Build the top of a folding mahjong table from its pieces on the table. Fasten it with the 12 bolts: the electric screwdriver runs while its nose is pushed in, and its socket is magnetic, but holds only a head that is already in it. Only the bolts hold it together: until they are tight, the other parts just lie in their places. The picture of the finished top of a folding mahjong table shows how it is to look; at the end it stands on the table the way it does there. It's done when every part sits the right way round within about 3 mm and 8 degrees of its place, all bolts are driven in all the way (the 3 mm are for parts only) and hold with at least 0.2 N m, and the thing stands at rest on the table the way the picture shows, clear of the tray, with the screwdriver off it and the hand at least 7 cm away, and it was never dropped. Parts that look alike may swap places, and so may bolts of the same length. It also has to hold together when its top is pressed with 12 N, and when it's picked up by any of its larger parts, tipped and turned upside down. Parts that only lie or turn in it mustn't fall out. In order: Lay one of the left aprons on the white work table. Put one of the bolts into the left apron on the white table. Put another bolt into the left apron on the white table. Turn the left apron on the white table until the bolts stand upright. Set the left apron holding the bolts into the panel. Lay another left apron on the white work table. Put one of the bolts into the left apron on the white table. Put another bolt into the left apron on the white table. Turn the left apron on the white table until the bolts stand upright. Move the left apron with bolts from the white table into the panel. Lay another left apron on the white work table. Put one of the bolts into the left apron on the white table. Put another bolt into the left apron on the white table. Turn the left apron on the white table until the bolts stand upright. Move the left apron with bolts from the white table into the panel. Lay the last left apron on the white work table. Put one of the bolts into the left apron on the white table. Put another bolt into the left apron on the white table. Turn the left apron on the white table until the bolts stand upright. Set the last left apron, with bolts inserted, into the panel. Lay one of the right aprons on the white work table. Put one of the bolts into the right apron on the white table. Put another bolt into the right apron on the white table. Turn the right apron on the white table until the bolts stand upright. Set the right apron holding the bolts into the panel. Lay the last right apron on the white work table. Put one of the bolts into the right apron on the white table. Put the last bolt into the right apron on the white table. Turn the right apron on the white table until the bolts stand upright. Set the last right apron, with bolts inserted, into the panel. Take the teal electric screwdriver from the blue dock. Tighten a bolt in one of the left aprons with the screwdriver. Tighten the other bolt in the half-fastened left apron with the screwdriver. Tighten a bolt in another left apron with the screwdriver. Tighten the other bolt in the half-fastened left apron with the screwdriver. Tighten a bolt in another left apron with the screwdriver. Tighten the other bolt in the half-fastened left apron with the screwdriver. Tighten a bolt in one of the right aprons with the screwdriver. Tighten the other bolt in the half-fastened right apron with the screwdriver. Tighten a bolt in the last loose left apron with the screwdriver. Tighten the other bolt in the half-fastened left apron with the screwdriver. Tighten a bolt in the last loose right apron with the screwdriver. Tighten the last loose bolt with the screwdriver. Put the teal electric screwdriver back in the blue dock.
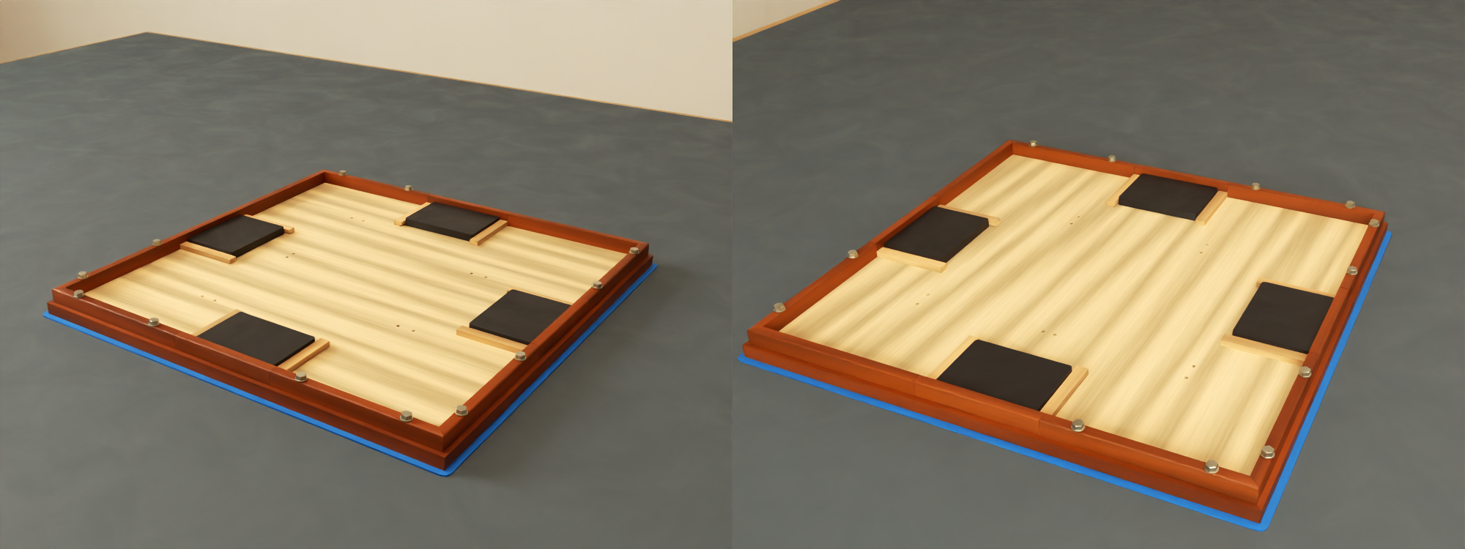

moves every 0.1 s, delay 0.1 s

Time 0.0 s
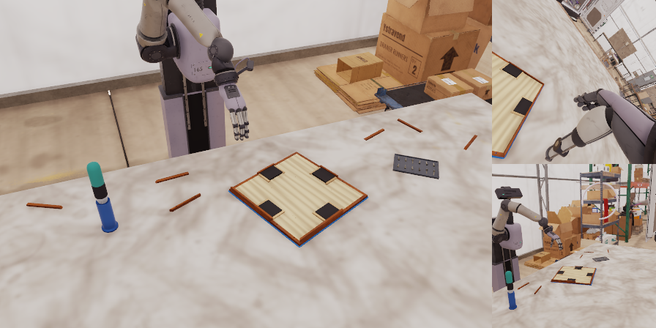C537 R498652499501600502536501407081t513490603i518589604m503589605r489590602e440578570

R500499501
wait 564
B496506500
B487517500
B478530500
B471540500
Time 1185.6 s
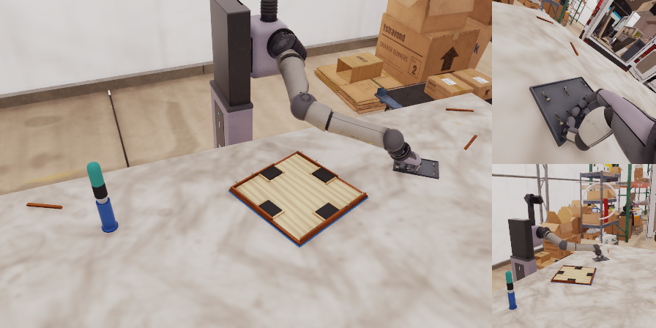C537 R637723543498597526600500509000t516532588i516546589m506537559r492534553e549671559

Rt499503499i500498499r500500498
R499500501i500497500m500500497r500500498
Rt500503500r500500498
Rm500500498r500500498
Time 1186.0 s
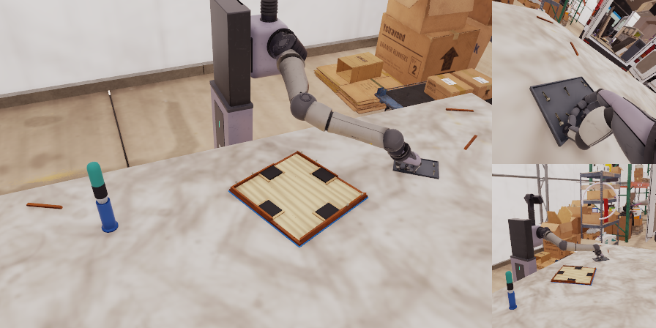C537 R637723543498597526600500509000t515534588i516545590m506537556r492534550e549671559

R500501501t500502500m500500498r500501498
Rt500501500i500499500
R500501501t500503499i501498499m500501499r500501499
Rt500504498i501497498r500501499
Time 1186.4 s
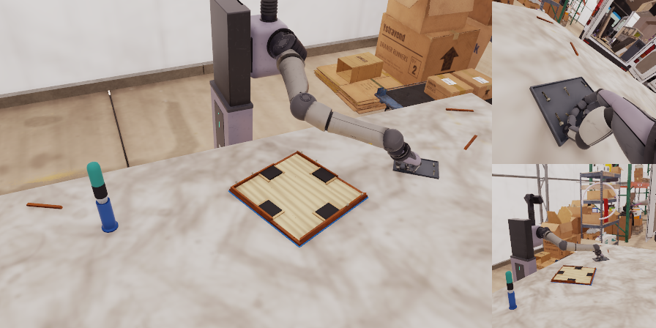C537 R637723543498597526600500509000t515534589i516545590m506537554r492535548e549671559

Ri500496498m500501499
Rr500501499
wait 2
Ri501496499
hold
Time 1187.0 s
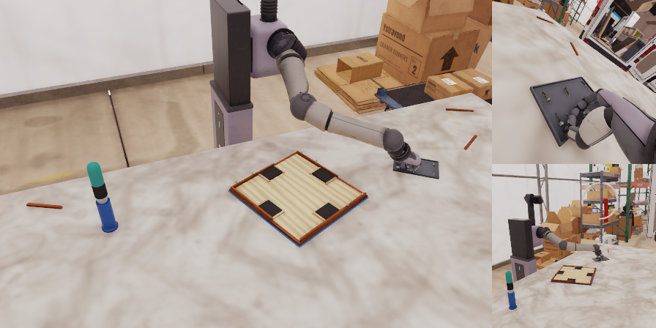C537 R637723543498597526600500509000t515534589i516545590m506538553r492536547e549671559

Rt500505498
R500499501
R500497501
R500494501i500496498
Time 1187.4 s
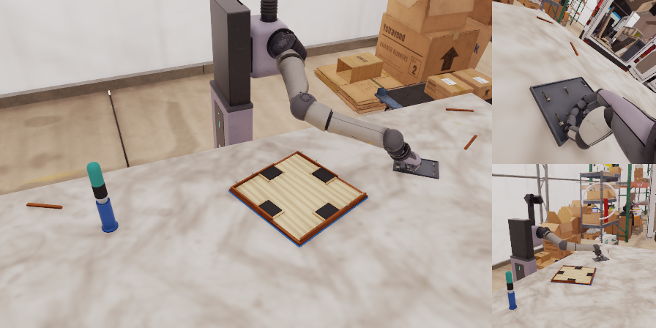C537 R637723543498597526600500509000t515534589i516545590m506538553r492536547e549671559

R500492501i501495498
R500492501t501505497
R500494501i501495497
Rt501506497
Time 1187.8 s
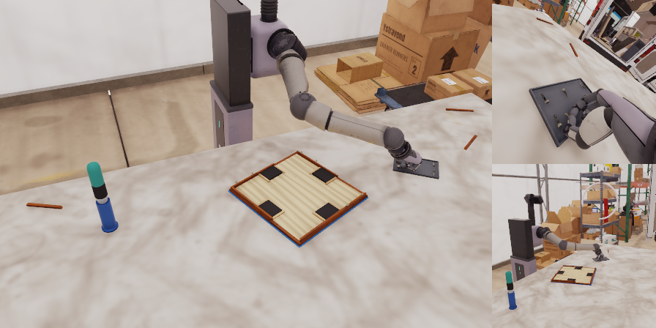C537 R637721543498597526600500509000t515534589i517545591m506538553r492536547e548670559

hold
hold
hold
hold
hold
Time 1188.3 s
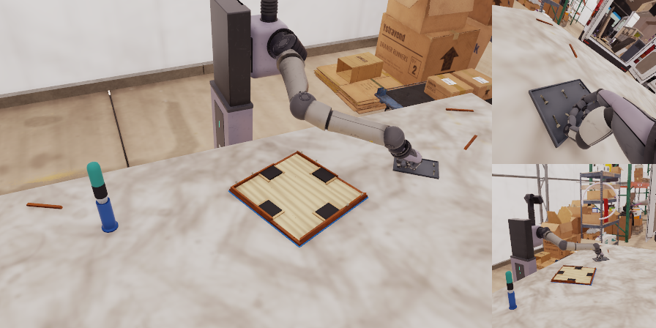C537 R637720543498597526600500509000t515534589i517545591m506538553r492536547e548670559

Rt502506497
hold
hold
hold
hold
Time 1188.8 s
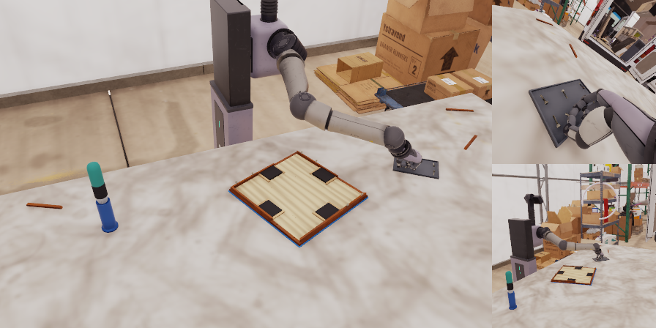C537 R637720543498597526600500509000t515534590i517545591m506538553r492536547e548670559

hold
R500498502t501505498i500496498
R500494504t501504498i500497498
R501490511499501500500t501503498
R505489525499502500500i500498499m500499501r500500501
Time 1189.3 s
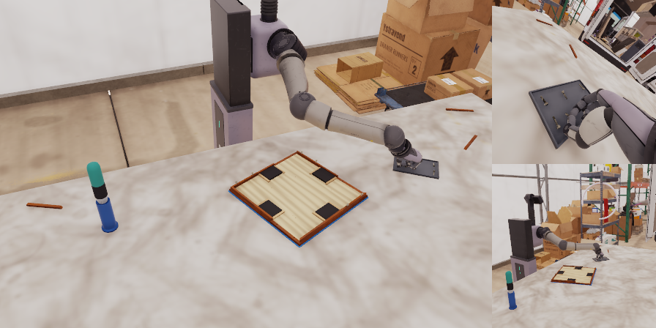C537 R637720543498597526600500509000t515534590i516545591m506538553r492536547e548670559

R508490540498503500500t501502499
R511493553497503500500m500499502r500499502
R511495560497504500500e494495499
R512497563497504500500m500500502
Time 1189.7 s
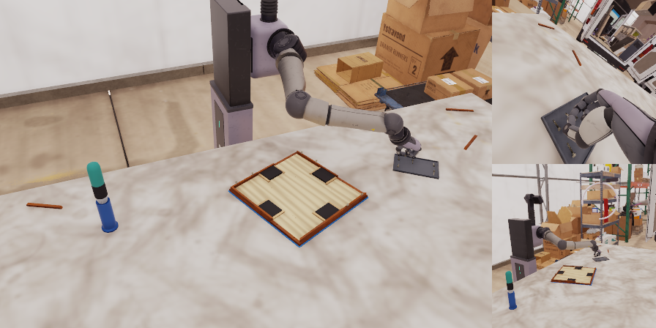C537 R640717559498597522600501505000t516534590i516545591m506537555r492535549e544668558

R512498563498505499500i500499499r500500501
R513498563498505499500
R512497563498505500500t500502499
R513497563497504500500m500500501r500500501
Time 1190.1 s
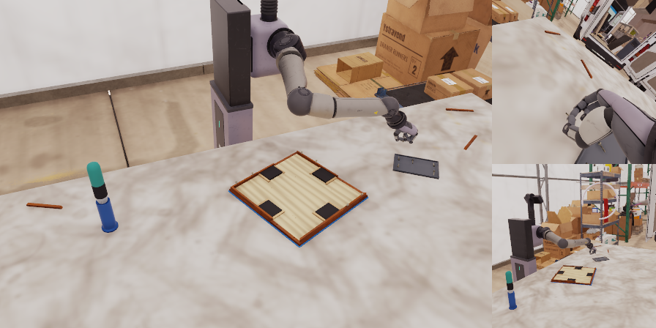C537 R644716581500598519600501499000t516534590i516545591m506537556r492535550e547664558

R513497562497504500500
R513498561497505500500
R512498558498505500500
R511498551498504500500
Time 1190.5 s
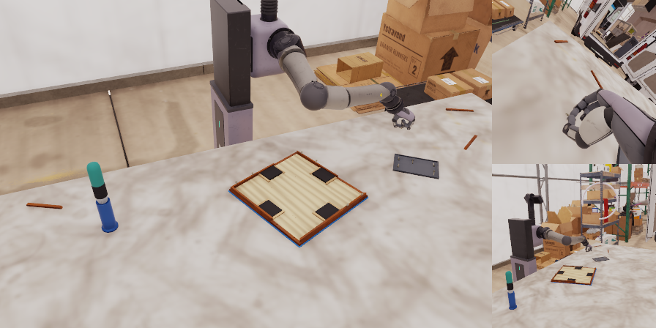C537 R648716602500599515600501494000t516534590i516545591m506537557r492535550e560659559

R508498541499503500500
R506498529499502500500
R503498519
hold
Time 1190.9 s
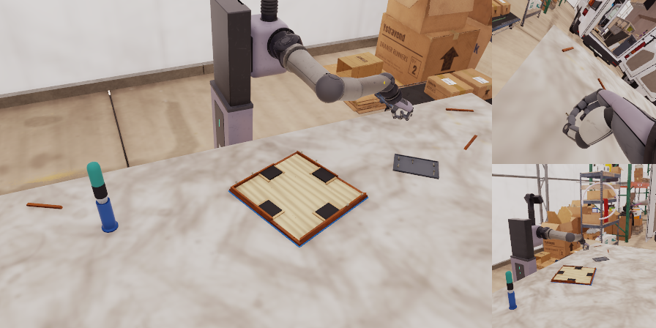C537 R650715613500599514600501491000t516534590i516545591m506537557r492535550e569655562

R500499504
hold
hold
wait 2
B505500500
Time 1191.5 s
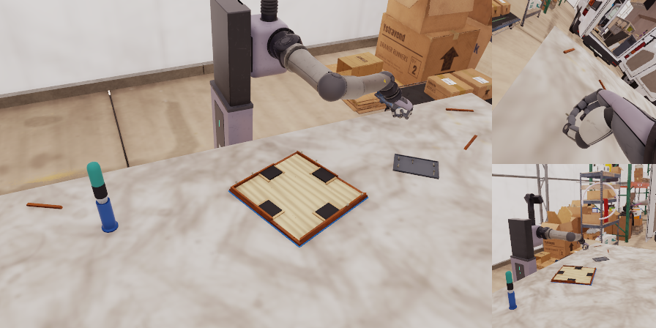C537 R650715614500599514600501491000t516534590i516545591m506537557r492535550e570655563

B516500500
B529499501
B541499501
B551499501
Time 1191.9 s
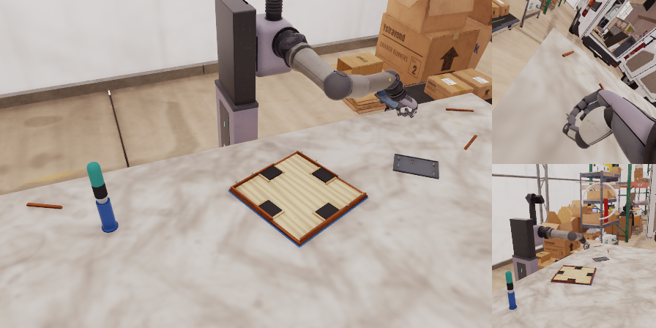C537 R658715617500599514600501491000t516534590i516545591m506537557r492535550e575655565

B559499501
B564499501
B565499501
B564499501
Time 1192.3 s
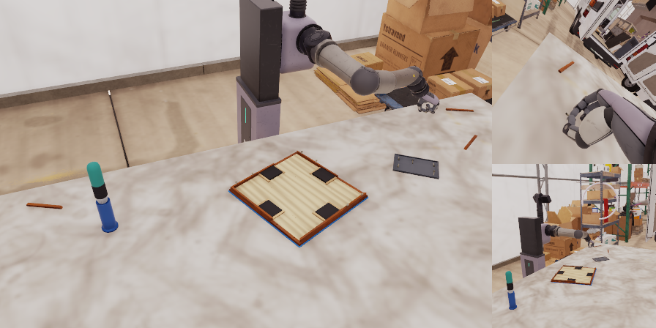C537 R682715626500599514600501491000t516534590i516545591m506537557r492535550e598655573

B560499502
B554500501
B544500501
B533499501
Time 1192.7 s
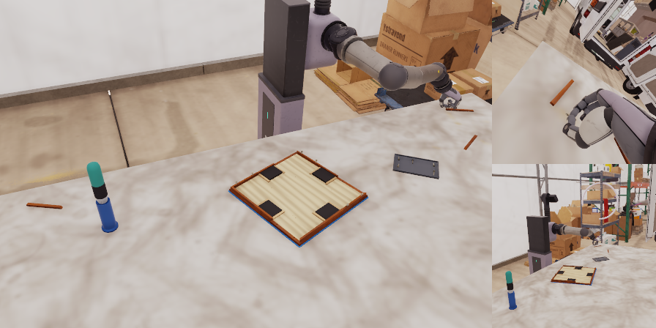C537 R707716636500599514600501492000t516534590i516545591m506537557r492535550e626655584

B520499501
R498498500500501499500
hold
hold
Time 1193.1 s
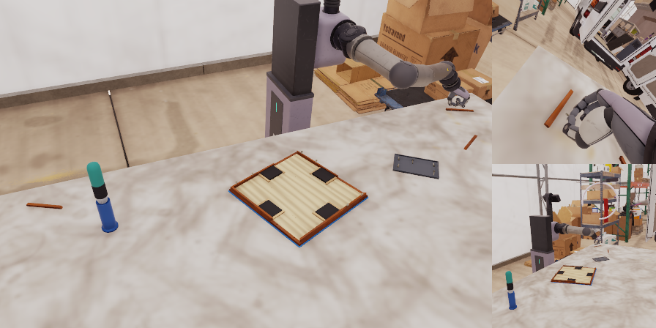C537 R712715637501599514600501491000t516534590i516545591m506537557r492535550e631655585

hold
hold
Ri500499500
hold
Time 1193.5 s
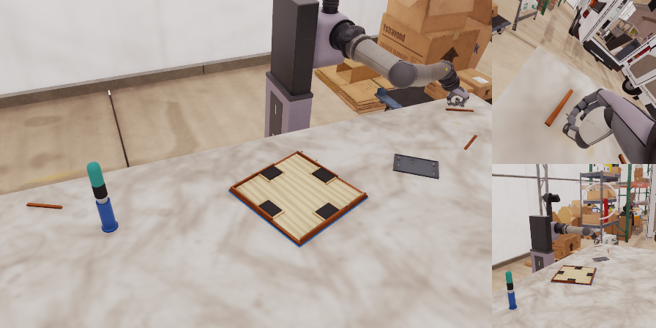C537 R712715637501599514600501491000t516534590i516545591m506537557r492535550e631655585

hold
hold
hold
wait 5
Ri500498499
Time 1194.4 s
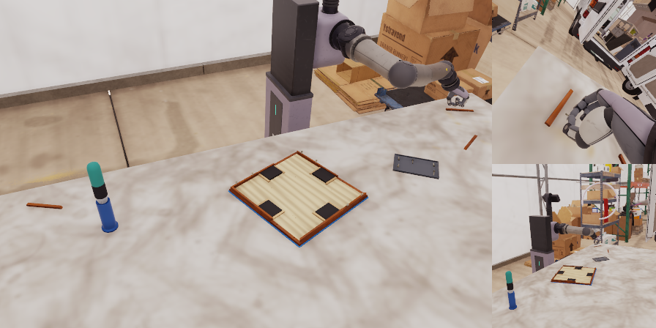C537 R712715637501599514600501491000t516534590i516545591m506537557r492535550e632655585

hold
hold
R499501499
R499504497
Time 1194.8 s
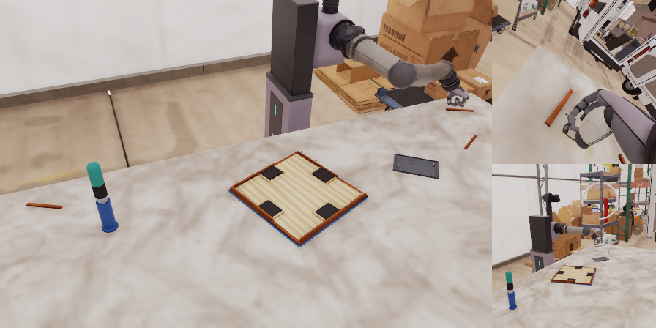C537 R712715637501599514600501491000t516534590i516545591m506537557r492535550e631655585

R499509496
R499514497500499500500
R499515499
R499513501t499502499
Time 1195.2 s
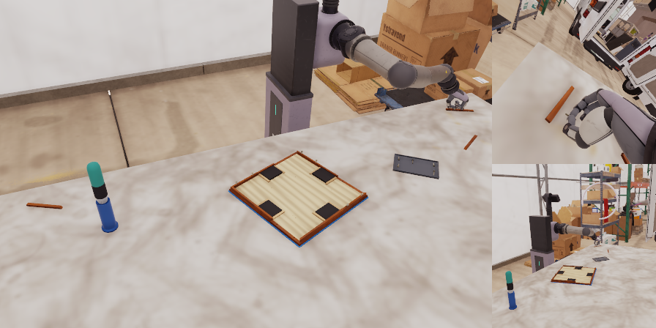C537 R711719636500599514600501491000t516534590i516545591m506537557r492535550e631655585

R499508502
R500505502
hold
hold
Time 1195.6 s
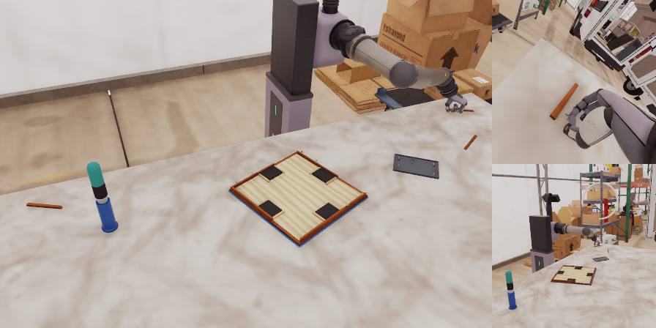C537 R711722636500599514600501492000t515534590i516545591m506537557r492535550e632655586

hold
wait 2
Rt501502499
hold
hold
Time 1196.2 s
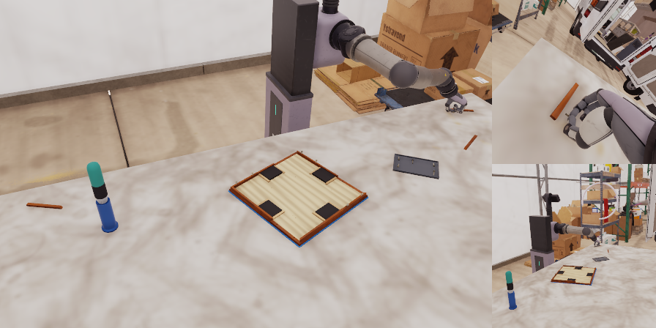C537 R711722636500599514600501492000t515534590i516545591m506537557r492535550e633655586

hold
hold
hold
hold
hold
